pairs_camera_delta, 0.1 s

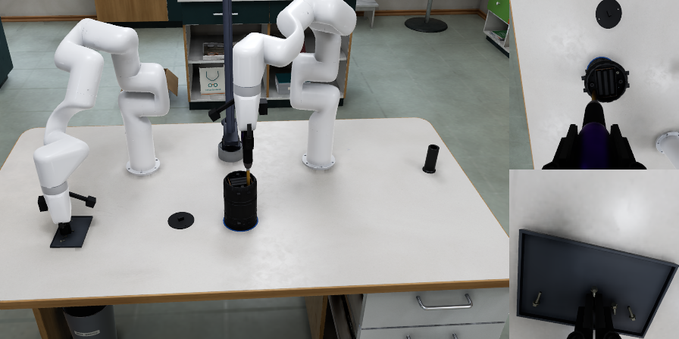R -593 179 1692, 0 83 56, 24 54 -81, 2. L -21 -90 1562, 0 83 56, -11 -55 82, 35. Camera 1119, 0 -83 -56

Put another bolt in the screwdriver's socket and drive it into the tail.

R: position x=+0 y=+1 z=+0 grip=-2 | L: position x=+0 y=+4 z=+3 rotation rx=+0.0 ry=+0.1 rz=-0.1 grip=-35
